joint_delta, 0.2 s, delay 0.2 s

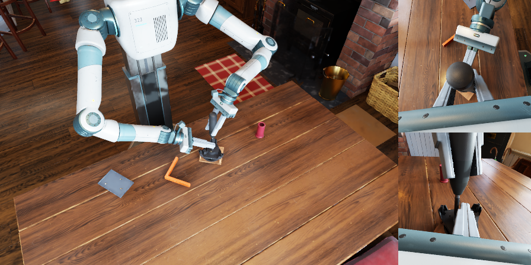R joints 61 28 -115 98 -49 -20 -67, 555 75 92, 39 82 -42, 90 -43 0, 0. L joints 54 41 -69 112 74 -67 -22, 538 77 189, 5 -49 -87, -100 -9 -1, 37. Torso joints 836. Base. Camera 1318 -409 1220, -58 31 -75, 49 87 -2

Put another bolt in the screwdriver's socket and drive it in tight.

R501498496498505501499500 L499499499497501499499463 B500500500
